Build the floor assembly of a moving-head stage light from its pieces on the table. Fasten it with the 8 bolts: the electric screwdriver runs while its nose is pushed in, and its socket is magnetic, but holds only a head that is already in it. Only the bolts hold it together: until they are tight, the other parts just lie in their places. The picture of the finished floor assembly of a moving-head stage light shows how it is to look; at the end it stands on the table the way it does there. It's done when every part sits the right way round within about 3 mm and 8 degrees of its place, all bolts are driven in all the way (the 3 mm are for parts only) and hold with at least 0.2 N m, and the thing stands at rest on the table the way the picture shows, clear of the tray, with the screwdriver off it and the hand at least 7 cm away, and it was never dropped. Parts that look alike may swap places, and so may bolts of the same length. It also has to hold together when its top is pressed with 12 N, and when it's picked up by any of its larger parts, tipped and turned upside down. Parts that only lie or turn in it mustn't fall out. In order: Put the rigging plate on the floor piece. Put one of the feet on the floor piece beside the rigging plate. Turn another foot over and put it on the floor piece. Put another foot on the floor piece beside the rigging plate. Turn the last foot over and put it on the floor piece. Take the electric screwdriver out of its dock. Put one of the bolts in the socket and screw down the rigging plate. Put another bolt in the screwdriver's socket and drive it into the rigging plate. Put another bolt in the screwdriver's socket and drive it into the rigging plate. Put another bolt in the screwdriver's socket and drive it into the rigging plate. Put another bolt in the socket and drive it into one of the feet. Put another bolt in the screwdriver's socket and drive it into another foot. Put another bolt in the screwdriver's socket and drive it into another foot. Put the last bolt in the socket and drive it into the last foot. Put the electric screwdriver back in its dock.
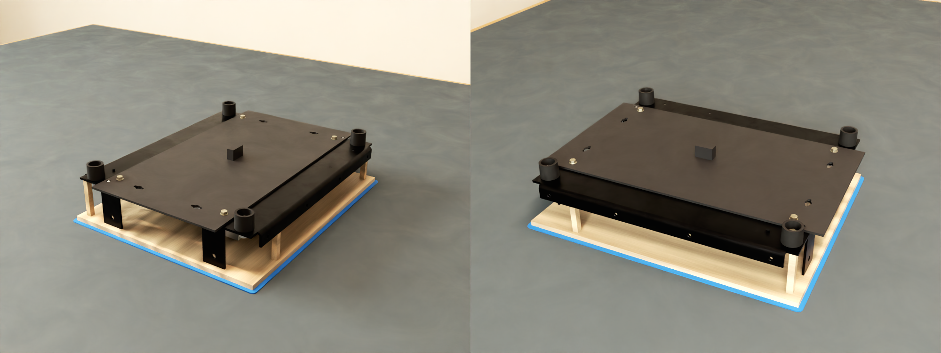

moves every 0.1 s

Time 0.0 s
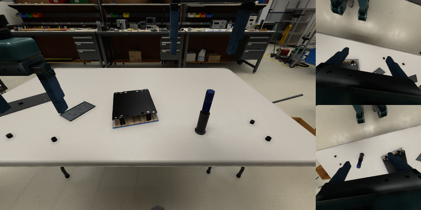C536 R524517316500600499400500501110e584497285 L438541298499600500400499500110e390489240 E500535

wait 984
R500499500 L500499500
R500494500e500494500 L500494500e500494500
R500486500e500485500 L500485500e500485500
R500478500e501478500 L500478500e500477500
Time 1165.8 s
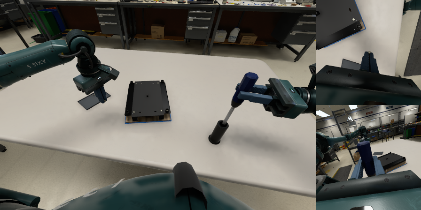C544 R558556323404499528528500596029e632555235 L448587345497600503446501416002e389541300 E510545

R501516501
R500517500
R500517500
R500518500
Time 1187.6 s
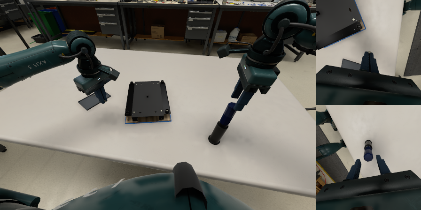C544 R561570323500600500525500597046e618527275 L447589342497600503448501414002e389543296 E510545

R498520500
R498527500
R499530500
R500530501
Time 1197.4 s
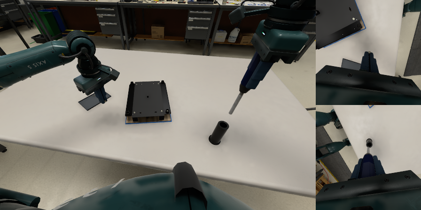C544 R560550322499600499526501597029e615514274 L447589342497600503448501414002e389543296 E510545

B505512500
B506515500
B507519500
B508522500
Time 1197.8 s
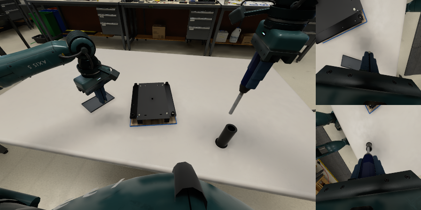C545 R561551321499600499527501596029e616516272 L447590344497600503447501415002e390545297 E510545

B510525499
B511527499
B512530500
B513532500
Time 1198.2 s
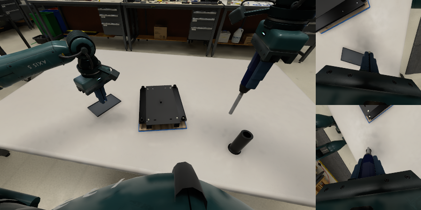C545 R557547320499600499527501596029e613512271 L443586342497600503448501415002e387540295 E510545

B513534500
B514536499
B514537499
B515538500
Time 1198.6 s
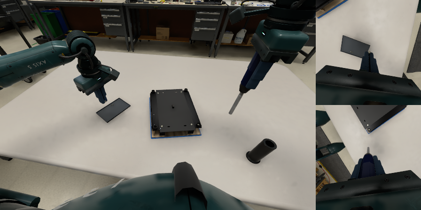C545 R557552324499600499526501597029e614516275 L443590345497600503448501414002e387545297 E510545

B515537500
B515537500
B514537499
B514536499
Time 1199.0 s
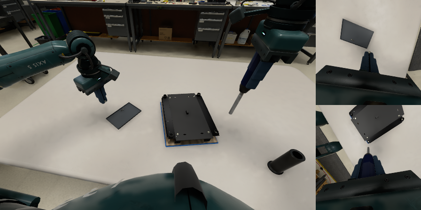C545 R558550322500600499528501596029e613515272 L444589345497600503447501415002e388543298 E510545

B514534500
B513533500
B512531500
B511529500
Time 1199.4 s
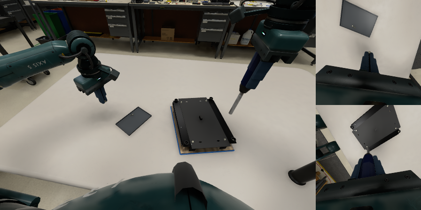C545 R560553324500600499526501597029e616518275 L446592345497600503448501415002e390546297 E510545

B510526500
B509523499
B508520499
B506516500
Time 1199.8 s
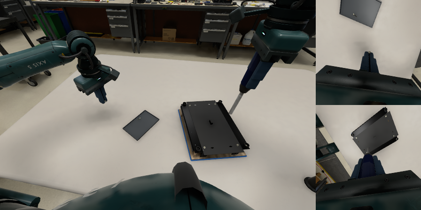C545 R558549323500600499527501596029e613514274 L445588346497600503447501415002e387542299 E510545

B505513500
B504509500
B502505500
hold
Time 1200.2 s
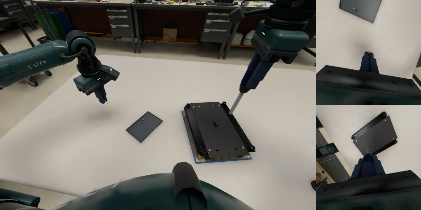C546 R558550320500600499528501596029e612515272 L445589343497600503447501415002e386543298 E510545

hold
hold
hold
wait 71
R499498500 L501497500500500499500
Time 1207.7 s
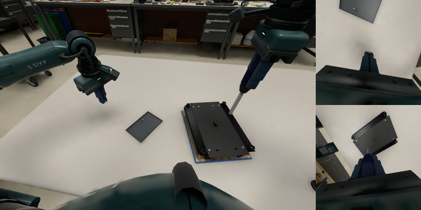C546 R558550321500600499527501596029e612515272 L445589343497600503447501415002e386543298 E510545

R496497500500502500500 L504491499500499497500
R492495500500504500500 L513489497499498493500
R486495501500506500500 L530492494498497488500
R480495502500510500500 L543498491497496483500
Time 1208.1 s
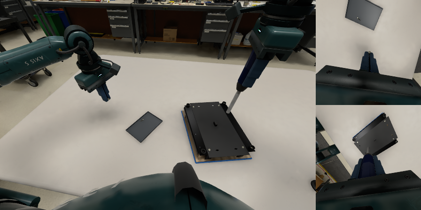C546 R554549321500600499533501594029e610513274 L452585342508600501450505414002e387543299 E510545

R475496502500513500500 L549507489497495480500
R472497502500516500500 L550511489496495478500
R472498502501518500500 L548511489495495476500
R472499503501519500500 L547510490494494475500
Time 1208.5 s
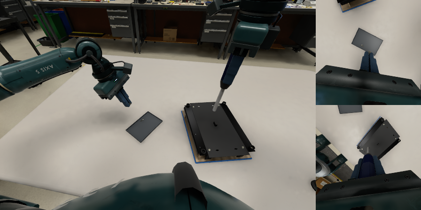C546 R543548322500600500555500584029e602510279 L473589337539592497459514410002e389549299 E510545

R473498503500519500500 L547508489493494474500
R473498503500520500500 L548505488493495472500e500520495
R473500502500520500500e480490508 L546502488492495471500
R472501501500519500500 L541499489491495471500
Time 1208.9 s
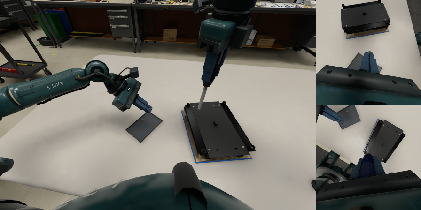C546 R531547323500600500577500564029e593506284 L494591332572568492473517405002e390558298 E510545

R469500502501519500500 L536497490490496471500
R469500503501517500500 L530496491490497471500
R471501503500515501500 L526495492489497472500
R476503503500512501500 L523496492489498473500
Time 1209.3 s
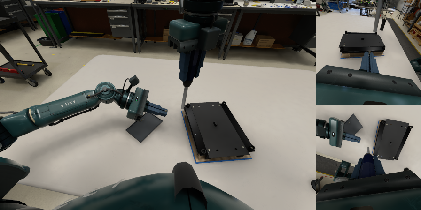C546 R518548324500600500591500541029e583503288 L508589328595530488484510402002e393573293 E510545

R484506503500508500500 L520498492490499474500
R491508501500504500500 L515501493491499477500
R496508500500502500500 L509505495493500483500
R499506500 L505506497496500490500
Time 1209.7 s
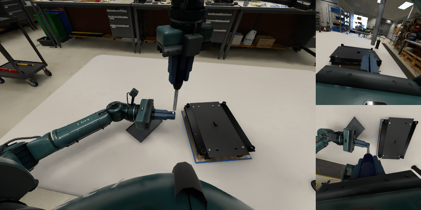C546 R513551325500600500594500533029e578504290 L515589325599495487487501401002e401590285 E510545

L502504499
hold
hold
hold
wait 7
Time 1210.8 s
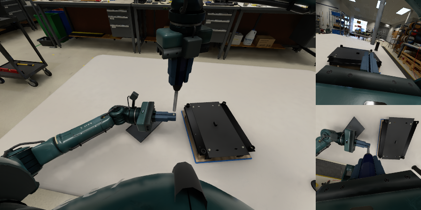C546 R513552325500600500594500533029e579504290 L516590325599492487487500401002e403592284 E510545

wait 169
R500500500
R500502500
R500505500
R501508500
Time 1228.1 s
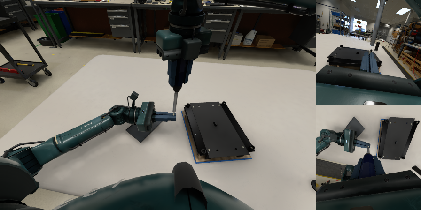C546 R513553325500600500594500533029e579505290 L516590325599492487487500401002e403592284 E510545

R500510500
R500508500
R500504500
R500502500
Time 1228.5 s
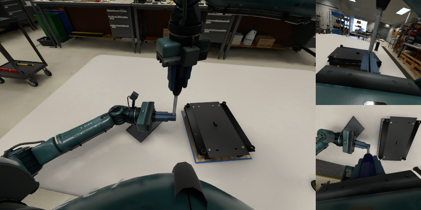C546 R513557325500600500594500533029e579506291 L516590325599492487487500401002e403592283 E510545

R500501500
hold
R501500499
R502500500 L500498500500500499500
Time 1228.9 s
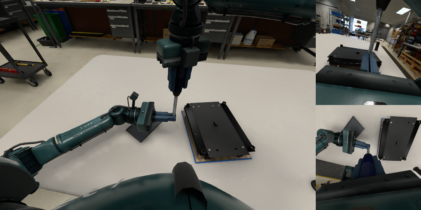C546 R513557325500600500594500533029e579506291 L516591324599492487487500401002e403592283 E510545

R502500501500501500500
R500501501500512500500
R498501500500525500500
R498501499500531500500 L500499499
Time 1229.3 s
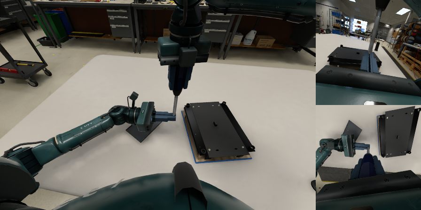C546 R513557325500600500600500509029e579505290 L515591325599492488487500401002e403592283 E510545

R499502499500531500500e498491496
R501501500500528500500
R501501501500522500500
R501501501500500499500
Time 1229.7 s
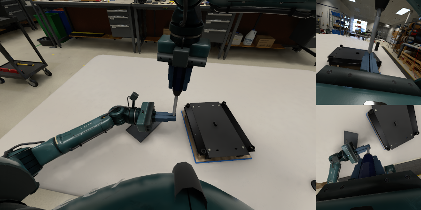C546 R514557325500600500596500473029e579502289 L516591324599492487487500401001e403593283 E510545

R500501501501476499500
R500501500501465499500
R501501500501463500500
R502501500500463500500
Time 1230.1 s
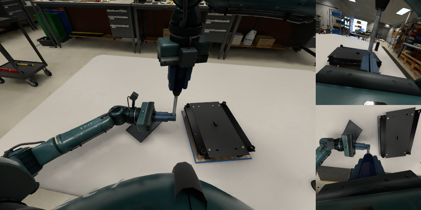C546 R513557325500600500597500524029e579505290 L516591324599492488488500401001e403593283 E510545

R501501500500463500500
R501502500501465499500
R501501499501466499500
R501501499500468499500
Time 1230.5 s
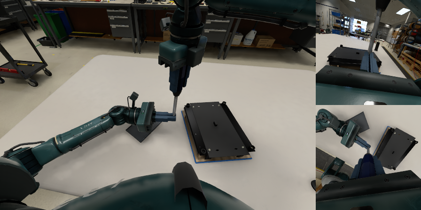C546 R513557325500600501576500564029e580509292 L516591324599492487487500401002e403593283 E510545

R500501500500472499500
R499501500500487500500
R499500500500504500500
R500500500500508500500
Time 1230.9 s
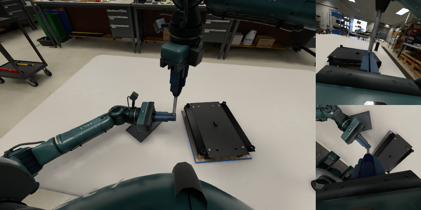C546 R513558325500600501564499577029e580510292 L515590324599491487487500401002e403593283 E510545

hold
hold
R500500500
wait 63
L500500500500500500514
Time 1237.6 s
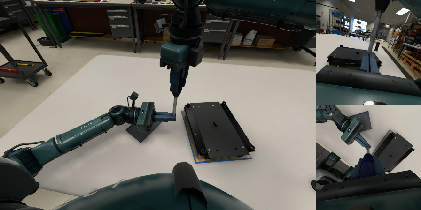C546 R513558326500600501565500576029e580510292 L516590324599491487487500401002e403593283 E510545

L500500500500500500508
hold
hold
L496500501
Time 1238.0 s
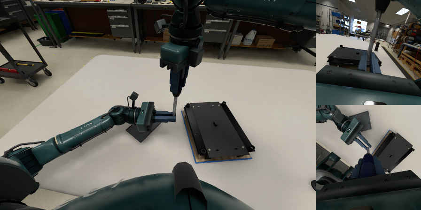C546 R513558326500600501565499576029e580510292 L515590324599491487487500401010e403593283 E510545

L489501502
L490500500498503505500
L500497495493506515500
L506498493490508522500
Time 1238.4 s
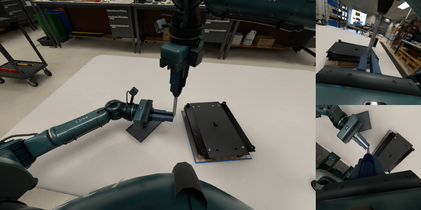C546 R513558325500600500565500576029e580510292 L513590324598505482482491402010e399587287 E510545

L504502493489508526500
R500500500501499501500 L500509495489507528500
R503501498501498501500e506497497 L496515499489505528500
R508502494501496500500 L492520502490503528500
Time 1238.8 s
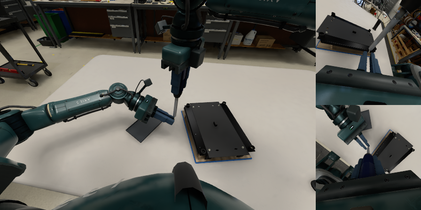C546 R514558325500600500563500578029e581510292 L513595322586540469482467407010e399571300 E510545

R512503490500494500500 L488524504491503529500
R514504487500491500500 L486525505492502530500
R516505485500487500500 L484524507493500530500
R518506484499484500500 L481523508494499530500
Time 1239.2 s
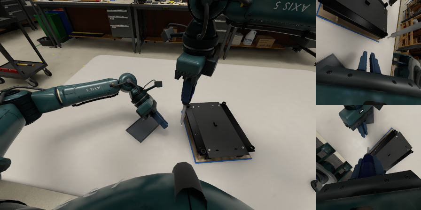C546 R521561318500600501549499587029e588511289 L506606325560570462500452412010e406562309 E510545

R519507484499482500500 L479522509495498530500
R519507483500482500500 L479519511497497530500
R518507482500482500500 L478516512498497530500
R518508482500482499500 L476512514500496531503
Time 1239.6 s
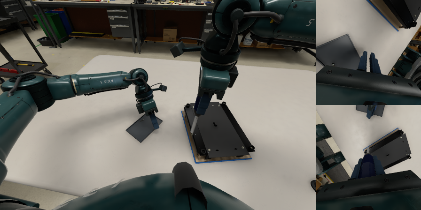C546 R529565311500600500523500597029e598515285 L496614330525588460526454415010e415555316 E510545

R519508482500482499500 L474508516501496531503
R518507483499483500500 L474505518502496530496
R518508485499485500500 L475502519504495530500
R515509488500488500500 L477500519506495528500
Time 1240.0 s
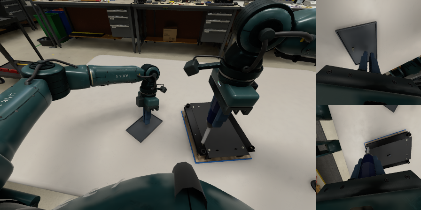C546 R536568304500600500501500600029e606519279 L486616337491593463547472417007e428548320 E510545

R511509490500491500500 L478500517507496527500
R507508494500495500500 L483500514506497523500
R503507498 L490500510505498515500
R501505500 L495501506503499509500
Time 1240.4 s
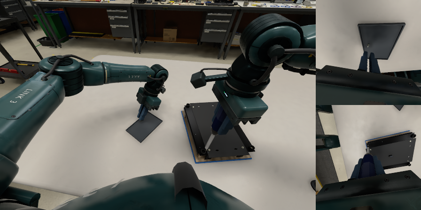C546 R539572302500600500492500600029e610522277 L478616344461587471557498418007e438545322 E510545

hold
hold
hold
hold
L500500500
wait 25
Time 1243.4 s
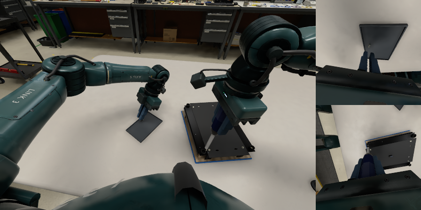C546 R539573302500600500492500600029e610522277 L478616344460587471557499418007e440546322 E510545

hold
hold
hold
hold
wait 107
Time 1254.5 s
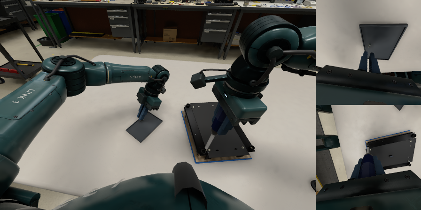C546 R539573302500600500492500600029e610522277 L478616344460587471557499418007e440546322 E510545

hold
hold
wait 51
R499498500 L500498499500500499507
R499495500 L501495498499501497500
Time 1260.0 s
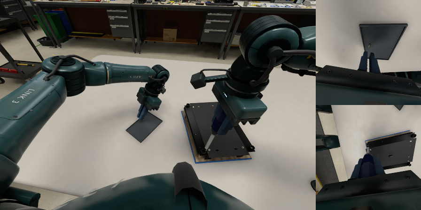C546 R539572302500600500492500600029e610522277 L478616344460587471557499418009e439545322 E510545

R499491501500501500500 L504496495498502491500
R496489502500503500500 L511501490496503483500e479499498
R492488505500507500500e491489505 L516504485494504476500
R487488510500513500500 L520504483494505472500
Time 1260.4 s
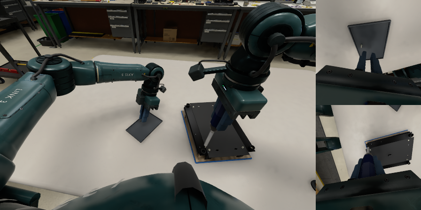C546 R537568303500600500498500600029e608519278 L482616340480592467551481416014e431545321 E510545

R485489512500516500500 L521503483496505471500
R485490512500517500500 L522501484498505471500
R486491512500518500500 L522499485499505471500
R487493512500519500500 L521497487500504471500
